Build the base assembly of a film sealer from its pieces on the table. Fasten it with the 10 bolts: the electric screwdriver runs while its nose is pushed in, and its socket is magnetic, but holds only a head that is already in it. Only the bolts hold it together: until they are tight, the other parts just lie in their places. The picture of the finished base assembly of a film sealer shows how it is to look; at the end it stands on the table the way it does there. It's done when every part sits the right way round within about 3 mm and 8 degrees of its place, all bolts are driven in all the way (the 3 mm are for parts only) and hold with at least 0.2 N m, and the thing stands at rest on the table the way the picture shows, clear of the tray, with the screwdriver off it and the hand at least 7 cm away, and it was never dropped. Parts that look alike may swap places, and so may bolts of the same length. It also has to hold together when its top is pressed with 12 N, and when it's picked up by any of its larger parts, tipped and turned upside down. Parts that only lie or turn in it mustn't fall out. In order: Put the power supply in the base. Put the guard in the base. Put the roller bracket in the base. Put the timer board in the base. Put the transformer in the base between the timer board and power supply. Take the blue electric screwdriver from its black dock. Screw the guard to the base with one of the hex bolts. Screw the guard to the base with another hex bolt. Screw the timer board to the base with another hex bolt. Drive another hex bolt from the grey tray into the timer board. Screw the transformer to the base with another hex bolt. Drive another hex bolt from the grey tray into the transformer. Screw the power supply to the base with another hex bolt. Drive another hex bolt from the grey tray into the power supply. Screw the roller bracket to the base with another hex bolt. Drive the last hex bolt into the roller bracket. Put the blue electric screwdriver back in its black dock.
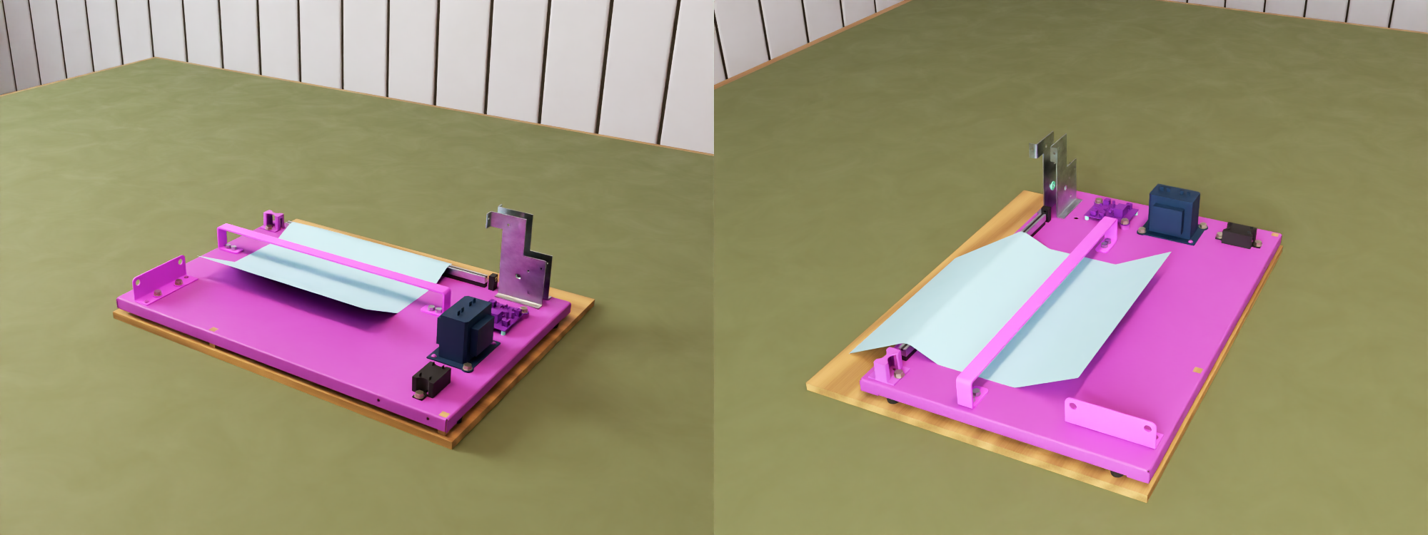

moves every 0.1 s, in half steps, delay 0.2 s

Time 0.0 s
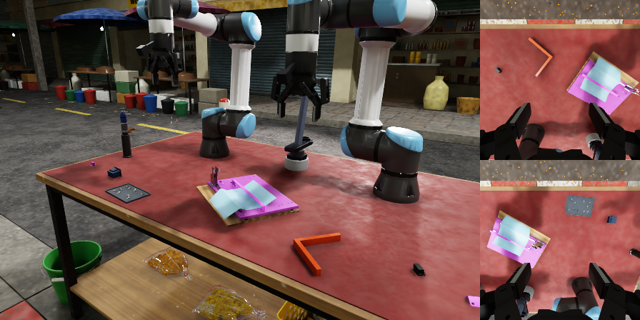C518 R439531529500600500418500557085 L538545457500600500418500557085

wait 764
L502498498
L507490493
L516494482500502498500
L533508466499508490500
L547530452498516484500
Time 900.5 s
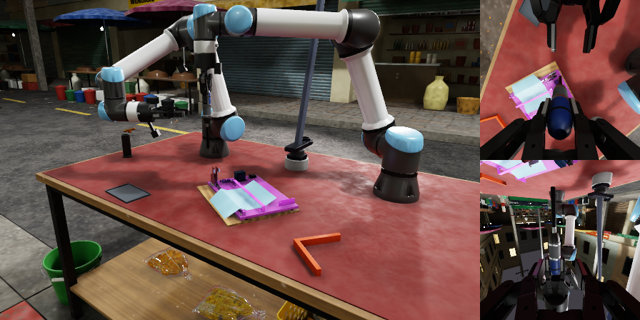C518 R449557547600500491509500600048 L469545542500600499507501600029

hold
hold
L500498498
hold
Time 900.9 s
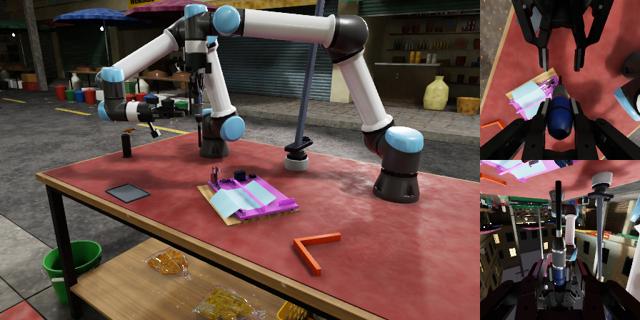C518 R449557547600500491509500600048 L463545545500600499509501600029

L500498500
hold
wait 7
R502498498
R507496495
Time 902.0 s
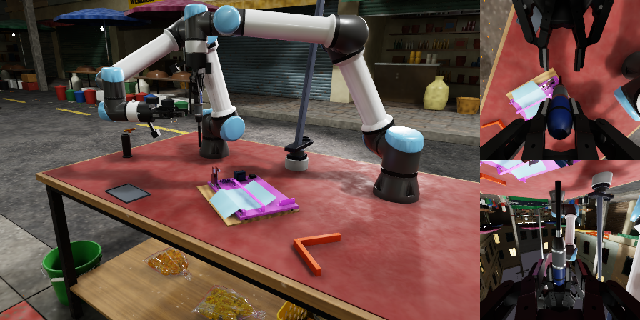C518 R449557547600500491509500600048 L463545545499600499509501600029

R519496494
R531498496498500500500
R539496497
R539494497
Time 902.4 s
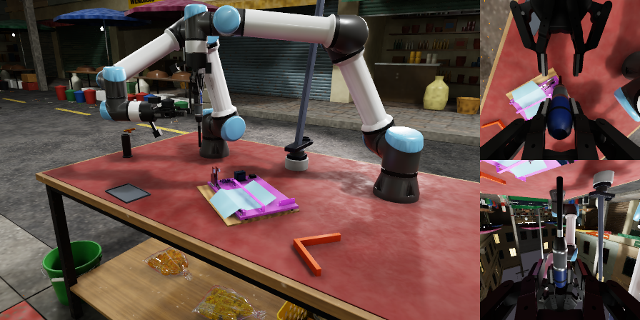C518 R452556546600500491509500600048 L463545545499600499509501600029

R533496498
R528500500
R522500499
R518498498
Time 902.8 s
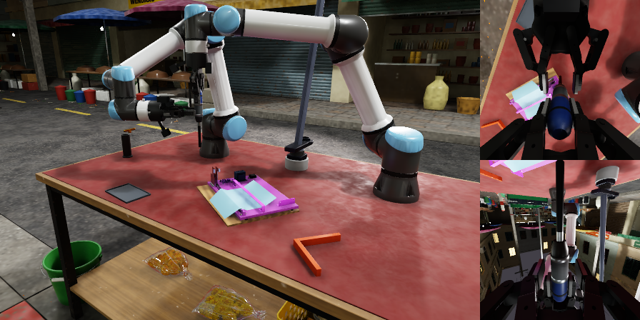C518 R460555546600500491509500600048 L463545545499600499509501600029

R512500500
R506500501
R502500500
R502500500500500500460
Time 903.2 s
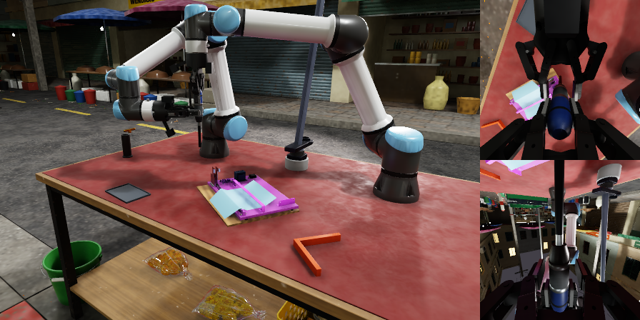C518 R464555545600500491509500600048 L463545545499600499509501600029

R500500500500500500460
R500500500500500500460
R500500500 L500500498
hold
